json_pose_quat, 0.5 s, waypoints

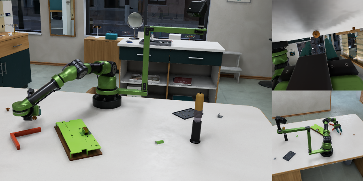R 308 -304 44, -88 -17 -44, 19 -98 0, 43. Camera 1586 345 612, -95 -10 -31, -12 99 4
{"arm": {"position": [0.308, -0.304, 0.044], "rotation": [0.050, 0.844, 0.082, -0.527], "gripper": 0.043}}

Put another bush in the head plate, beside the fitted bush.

{"arm": {"position": [0.307, -0.304, 0.018], "rotation": [0.051, 0.845, 0.081, -0.526]}}
